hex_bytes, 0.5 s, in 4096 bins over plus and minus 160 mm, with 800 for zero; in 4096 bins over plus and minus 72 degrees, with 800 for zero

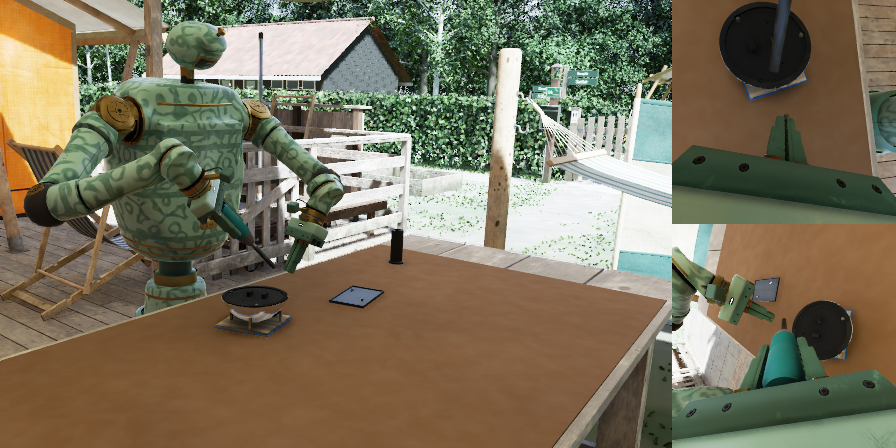R -216 292 1367, 54 73 42, 3 48 -87, 37. L -102 420 1490, -38 87 -30, -61 0 79, 2. Base. Camera 522, 1 20 98, 100 -3 0

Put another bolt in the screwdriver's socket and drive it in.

72D7948DC8B38BB7FBBFF800800800800800800FF5800800800
